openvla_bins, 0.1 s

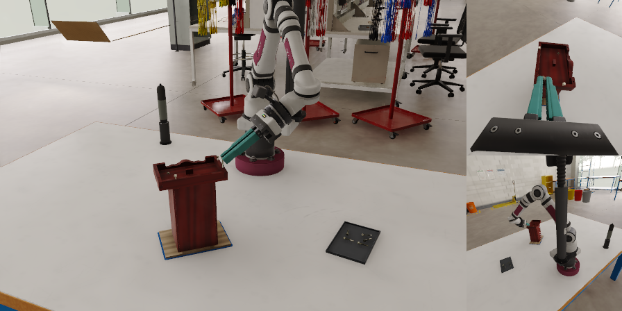R -15 3 1009, -77 64 3, -29 -39 88, 6. Camera 649, -2 -91 -41

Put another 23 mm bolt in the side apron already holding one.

128 129 128 128 128 128 0
